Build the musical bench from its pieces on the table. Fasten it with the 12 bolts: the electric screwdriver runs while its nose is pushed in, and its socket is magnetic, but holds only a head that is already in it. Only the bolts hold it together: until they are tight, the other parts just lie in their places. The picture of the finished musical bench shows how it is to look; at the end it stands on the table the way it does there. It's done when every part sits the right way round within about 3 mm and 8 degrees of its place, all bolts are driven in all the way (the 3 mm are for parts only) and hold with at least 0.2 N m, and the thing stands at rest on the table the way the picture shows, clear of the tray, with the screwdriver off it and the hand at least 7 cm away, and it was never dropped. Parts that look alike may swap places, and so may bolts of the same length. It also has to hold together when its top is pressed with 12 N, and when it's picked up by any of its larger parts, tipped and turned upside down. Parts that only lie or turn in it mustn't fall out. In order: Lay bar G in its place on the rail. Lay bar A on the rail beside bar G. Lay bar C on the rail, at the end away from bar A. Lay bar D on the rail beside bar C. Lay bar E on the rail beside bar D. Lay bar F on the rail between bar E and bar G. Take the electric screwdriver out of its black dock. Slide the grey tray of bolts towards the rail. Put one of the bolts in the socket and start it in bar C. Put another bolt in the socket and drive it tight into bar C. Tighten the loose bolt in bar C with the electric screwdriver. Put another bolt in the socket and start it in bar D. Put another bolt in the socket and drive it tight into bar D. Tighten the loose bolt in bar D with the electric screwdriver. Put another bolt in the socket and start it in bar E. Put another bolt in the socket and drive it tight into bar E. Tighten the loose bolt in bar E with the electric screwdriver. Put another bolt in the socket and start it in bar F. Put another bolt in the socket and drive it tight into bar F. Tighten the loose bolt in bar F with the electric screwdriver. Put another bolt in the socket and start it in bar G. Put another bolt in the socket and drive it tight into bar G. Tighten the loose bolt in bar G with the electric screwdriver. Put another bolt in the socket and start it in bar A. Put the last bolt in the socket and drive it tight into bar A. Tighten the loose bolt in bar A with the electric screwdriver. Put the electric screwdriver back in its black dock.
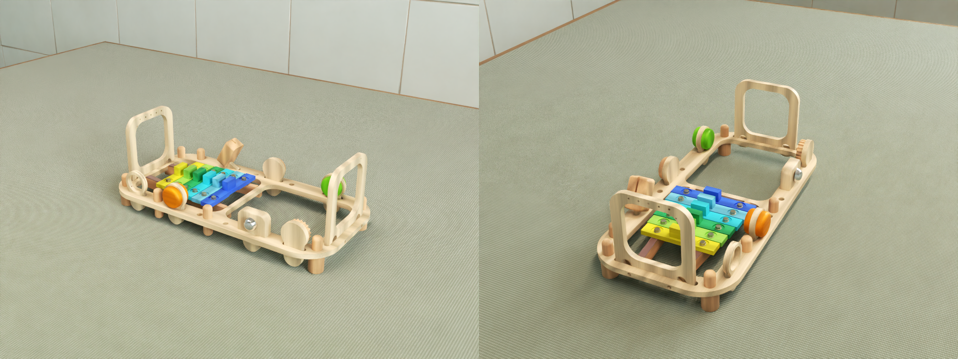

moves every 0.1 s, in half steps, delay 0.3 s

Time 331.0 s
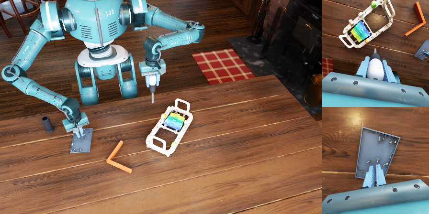C546 R402768446501600498414500449007e334694474 L493708474500600500404500474034e543665529

R498510502
R500510500
R502510500
R500510500
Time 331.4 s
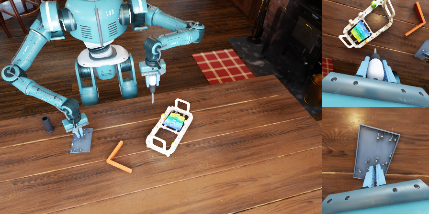C546 R401770447501600497414500450007e333695475 L493708474500600500404500474034e543665529

R500508500
R500500500
hold
hold
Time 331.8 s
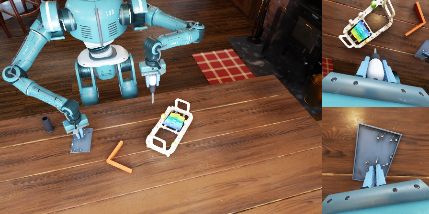C546 R401772447501600497414500450007e334696475 L493708474500600500404500474034e543665529

hold
hold
hold
R500500500500500500493
hold
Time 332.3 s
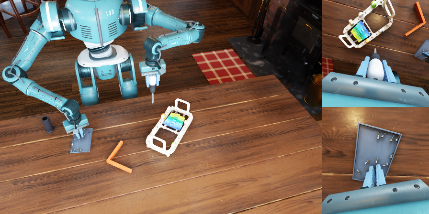C546 R401772447501600497414500450007e334696475 L493708474500600500404500474034e543665529

hold
hold
hold
R500496500
R500492500
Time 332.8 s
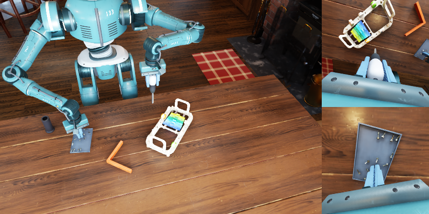C546 R401772447501600497414500450002e334696475 L493708474500600500404500474034e543665529

R500486498
R500484498
hold
hold
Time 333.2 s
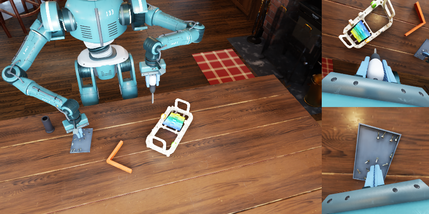C546 R401771447501600497414500450002e334695475 L493708474500600500404500474034e543665529

hold
hold
hold
hold
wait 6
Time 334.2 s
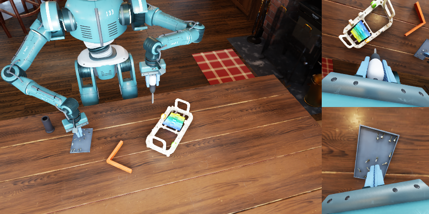C546 R401769447501600497414500450002e333695475 L493708474500600500404500474034e543665529

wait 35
R500498500
R500494500
R500488502
R505482503502510502500
R511478504507522503500
R522478510511540504500 L498498500
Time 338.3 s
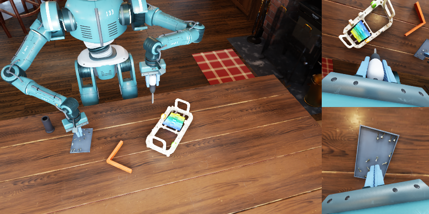C546 R401768447501600497414500450002e333694475 L493708474500600500404500474034e543665529

R531482514515556505500 L496498499
R542488518521574504500 L485502495
R549492523527586501500 L474508493
R554496526534588498500e531522500 L461512487
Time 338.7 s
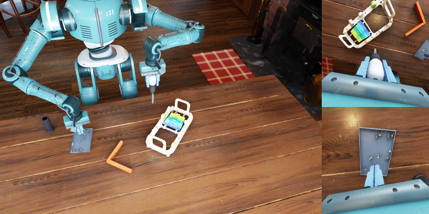C546 R404764448499600503405500469002e335694474 L493708474500600500404500474034e543665529

R558496528541584490500 L450514483
R562492527549578478500 L441518481
R563490529555572469500 L437520481
R566486526557566457500 L435520482
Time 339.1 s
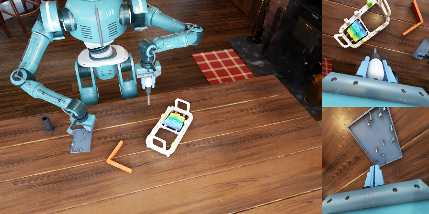C546 R415762452507597523404500529002e343699473 L487710472500600500404500474034e541666525

R569484521553562447500 L435520482
R569484519548560440500 L433518482
R568484515541558437500 L435516482
R563486512530550443500 L442514483e459502465
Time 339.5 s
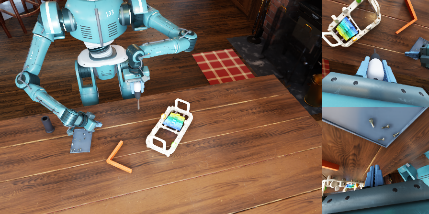C546 R428760457547576546431499572002e344707479 L474714468500600500404500474034e533669515

R561488511520542453500 L450512485
R559492511510528468500 L465506488
R558498513506516480500 L478504494
R551502513502506491500 L491502498
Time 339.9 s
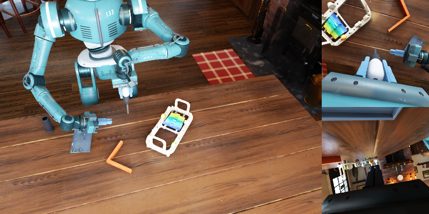C546 R441758460587535535463499593002e342720493 L461718464500600500404500474034e524671506

R541504513e524504499
R528502509
R518500507500500500500
R509500502 L500498500
